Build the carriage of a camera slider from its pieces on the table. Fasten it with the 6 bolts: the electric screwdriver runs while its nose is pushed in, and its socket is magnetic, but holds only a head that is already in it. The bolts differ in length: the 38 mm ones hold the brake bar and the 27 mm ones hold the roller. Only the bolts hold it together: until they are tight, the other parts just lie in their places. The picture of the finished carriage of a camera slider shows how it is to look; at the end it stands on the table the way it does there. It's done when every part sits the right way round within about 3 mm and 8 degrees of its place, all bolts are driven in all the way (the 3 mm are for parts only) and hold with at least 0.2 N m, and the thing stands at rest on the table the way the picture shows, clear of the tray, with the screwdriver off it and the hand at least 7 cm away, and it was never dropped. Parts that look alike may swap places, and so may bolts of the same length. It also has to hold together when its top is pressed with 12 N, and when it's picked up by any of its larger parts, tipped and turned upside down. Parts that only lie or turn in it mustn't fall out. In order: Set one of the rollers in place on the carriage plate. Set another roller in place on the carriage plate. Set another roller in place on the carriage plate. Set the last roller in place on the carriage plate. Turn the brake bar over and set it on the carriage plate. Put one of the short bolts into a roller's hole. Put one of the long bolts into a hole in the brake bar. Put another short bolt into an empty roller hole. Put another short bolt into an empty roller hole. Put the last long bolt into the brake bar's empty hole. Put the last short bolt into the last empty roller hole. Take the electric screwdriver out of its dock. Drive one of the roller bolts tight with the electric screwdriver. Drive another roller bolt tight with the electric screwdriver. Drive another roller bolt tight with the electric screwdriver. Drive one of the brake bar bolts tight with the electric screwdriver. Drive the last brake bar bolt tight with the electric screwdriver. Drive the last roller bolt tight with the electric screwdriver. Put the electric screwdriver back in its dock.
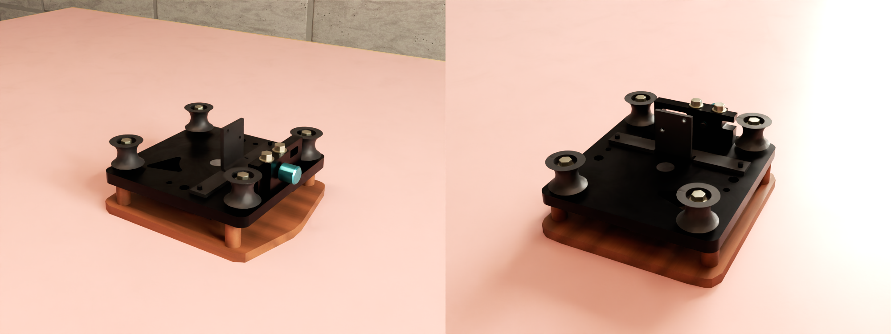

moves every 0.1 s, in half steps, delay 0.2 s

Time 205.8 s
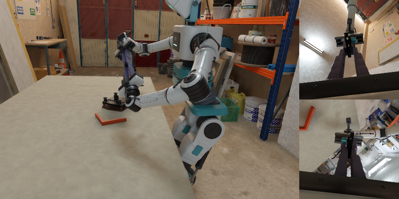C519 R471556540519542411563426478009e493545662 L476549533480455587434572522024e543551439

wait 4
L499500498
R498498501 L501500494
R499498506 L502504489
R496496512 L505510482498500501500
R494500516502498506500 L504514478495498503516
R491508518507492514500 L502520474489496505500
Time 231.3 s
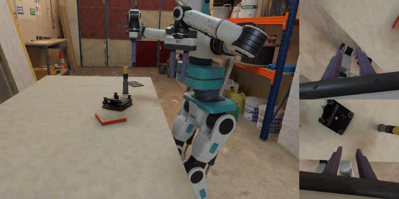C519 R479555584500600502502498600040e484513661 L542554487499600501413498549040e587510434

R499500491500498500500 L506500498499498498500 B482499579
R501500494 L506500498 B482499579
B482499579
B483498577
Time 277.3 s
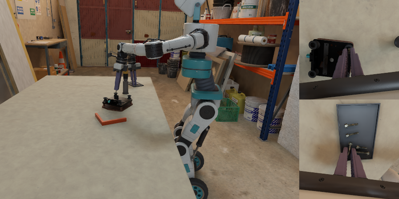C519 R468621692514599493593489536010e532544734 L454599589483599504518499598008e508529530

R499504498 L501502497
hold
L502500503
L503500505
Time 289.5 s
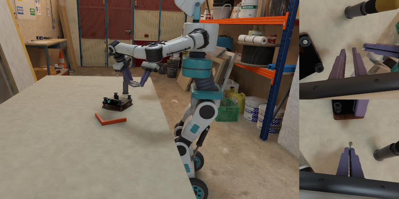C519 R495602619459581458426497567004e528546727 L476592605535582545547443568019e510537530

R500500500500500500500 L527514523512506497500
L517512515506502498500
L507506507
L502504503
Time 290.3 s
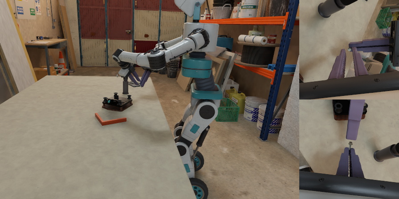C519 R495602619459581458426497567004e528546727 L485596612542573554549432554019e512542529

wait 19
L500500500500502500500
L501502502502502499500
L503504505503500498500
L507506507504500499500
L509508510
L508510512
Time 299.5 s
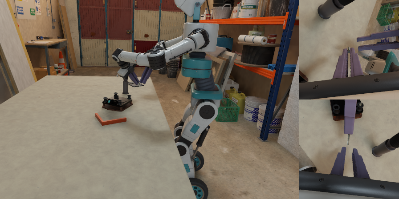C519 R497596624459582459433504574019e530544731 L482595609540577551560437549007e512541529

R496500529483548471500 L456488428485542539500
R495502528480552470500 L455488422482546538500
R493504529482554469500 L455488419481548537500
R494506531482556469500 L456488421479550536500
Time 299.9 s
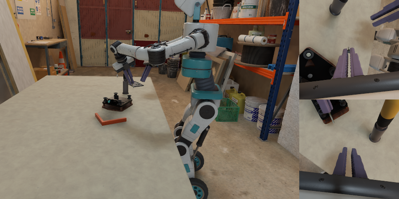C519 R494594628463584461461524589013e533546734 L472592596529589535584459535007e511536527

R492506532483556471500 L456486421476550533500
R492504532483556471500 L455486422473550528500
R492504532484556470500 L451486424471552525500
R491504530485556471500 L452490429471550522500
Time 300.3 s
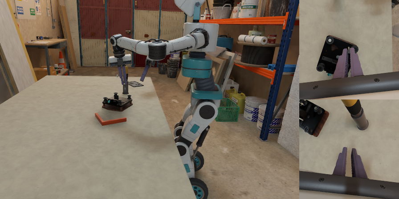C519 R490594635467587464509541591013e537549737 L461587579513599510599486503007e511530525

R491506530484556472500 L458494434473544518500
R493504529484558472500 L466500446477536513500
R494502531487558473500 L473510460481528508500
R491502530487558473500 L482518473486518505500
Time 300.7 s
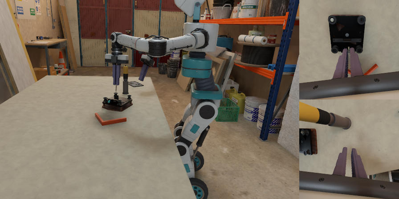C519 R485595644471589466555545570013e540552739 L450584566497599488595499469007e511526524

R492504532487558473500 L491518487492508503500
R492504532488558475500 L498516497497504502500
R491504530488560475500 L501512502
R491502530488560475500 L500506500
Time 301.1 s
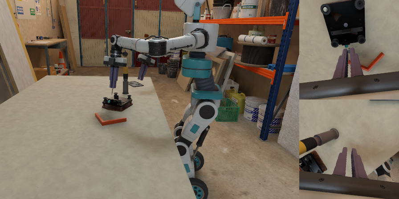C519 R481596653475591468587536533013e543554740 L447588561492598480591498458007e511526524

R491502530488560475500
R492504532490560475500
R492504532490560475500
R492506532492560477500
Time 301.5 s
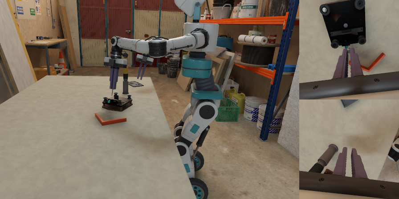C519 R479598663479593470597518486013e545556740 L447589561492598480590499457007e512526524

R494506531492560477500
R493504529492562477500
R493502529493562478500
R493502529493560478500
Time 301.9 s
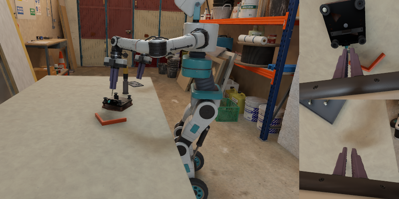C519 R479601674483594472578496437013e546558740 L447589561492598480590499457007e512526524

R494502531493562478500
R494502531494562480500
R494504531494562480500
R493504529495562479500
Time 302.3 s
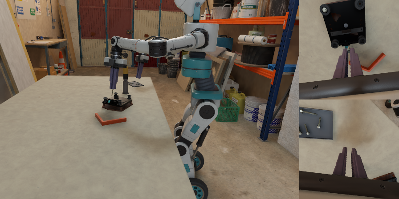C519 R480602682485595474544483412013e547559740 L447589561492598480590499457007e512526524

R491504530497562481500
R491504530498564482500
R491504530498564482500
R491504530498562482500
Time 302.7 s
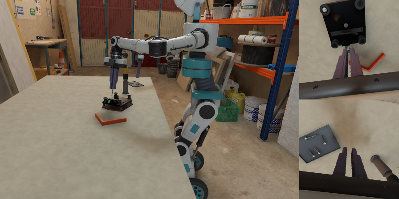C519 R482603690488597477488476404013e547560738 L447589561492598480590499457007e512526524

R492504532498562482500
R492506532499564484500
R492504532499564484500e497500499
R491504530499564484500 Le500494500
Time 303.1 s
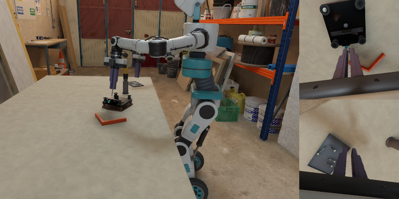C519 R483604696491598481441479422013e547561737 L447589562492598480590499457007e512526524

R490502531500564486500e495490503
R491502530501564487500e493488507
R491502530503564486500
R493502529503564486500e493488504
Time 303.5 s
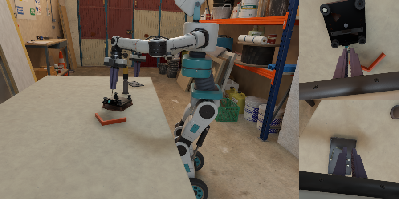C519 R483604700494599484409488461013e545560738 L447589562492598480590499457007e512526524

R494504531501564487500e495484511 L500500500
R492504532502564489500
R491506530504566488500
R491506530504566488500
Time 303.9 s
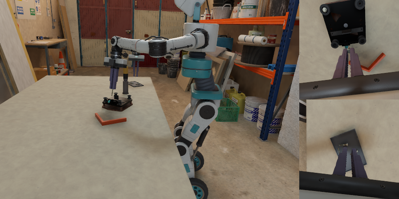C519 R483604703497599487400497503013e544558738 L447589561492598480590499457007e512526524

R490504528505564489500
R493504529507562488500
R495502528506558491500e492494496
R495502525506550494500
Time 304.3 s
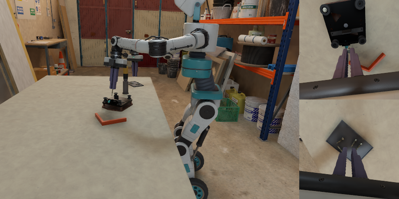C519 R479605707501600492418506556013e542558736 L447589562492598480590499457007e512526524

R496502519506540494500
R496502512504528495500
R498500508502516499500
R499498506500508500500
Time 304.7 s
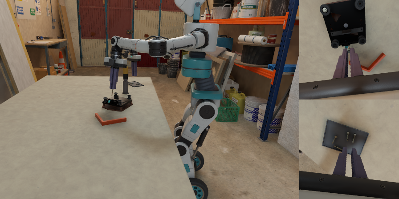C519 R477605709504600494438507578013e541557735 L447589562492598480590499457007e512526524

hold
R500500500
hold
hold
hold
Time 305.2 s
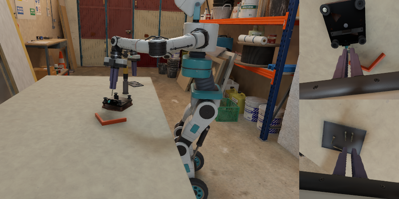C519 R477605710504600494443507582013e541557735 L447589562492598480590499457007e512526524

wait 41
R499502498500500500497 L500502500
R499506496501498502500 L500506500502500499500
R499514491504496502507 L499510498502498496500
R498526482505494504500 L500516500
R497536473506492506500 L500518500501500497500
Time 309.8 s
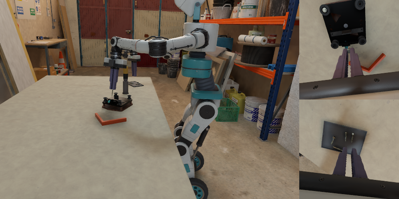C519 R476606709503600496441505581012e541558734 L447590561493598480591498458007e511527524

R495542472506490506500 L500514500
R497542473506492506500 L500510500
R498538482505496504500 L498508501
R499532491501496502500 L498506501
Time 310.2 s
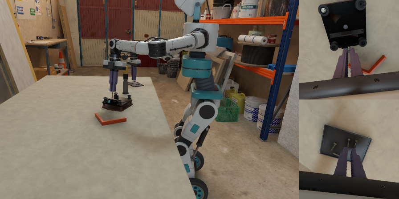C519 R476614704500600500437500577010e542561732 L447593561495598481591497458007e511528525

R499522498 L501504502
R498512501 L504502502
R500506500 L502502503
R500504500500502500490
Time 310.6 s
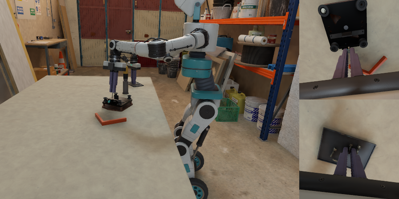C519 R476621702499600501435498576010e542564730 L447594562495598481591497458007e511528525

L501502504
R500502500500500500500 L501502504502500499500
L500500500509500496500
L497500495516500494500
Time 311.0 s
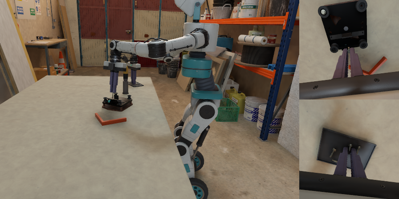C519 R476621702499600501435498576009e543564730 L447595563495598481591497458007e511528525

L496500491517500493500
L496500491519500492500
L497502492517500493500
L496504493513500494500
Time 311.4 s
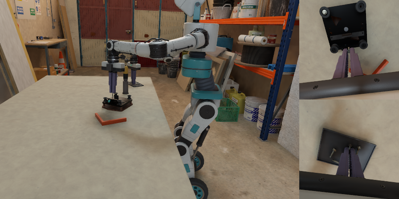C519 R476621702499600501435498576004e543564730 L447595561500600492591497458007e512528523

L498504497
L500504500
hold
hold
